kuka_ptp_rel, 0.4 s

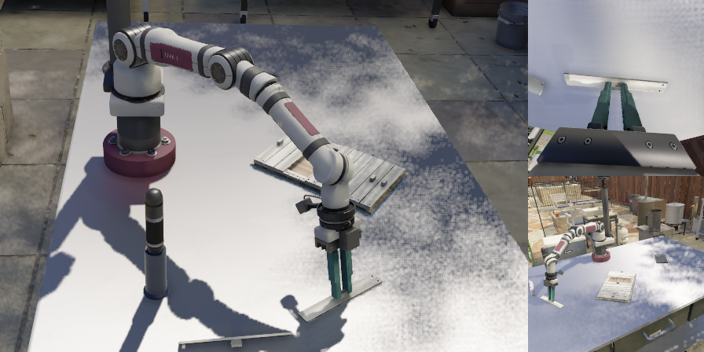R joints 51 73 42 -18 56 -5, 389 -494 22, 14 -24 -96, 86 51 0, 17. Camera 69 -1439 925, 13 82 -56, 99 -12 7

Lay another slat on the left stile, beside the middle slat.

PTP_REL {A1 -0.02, A2 -9.17, A3 19.41, A4 2.82, A5 -12.14, A6 4.48}
GRIP(0.0)
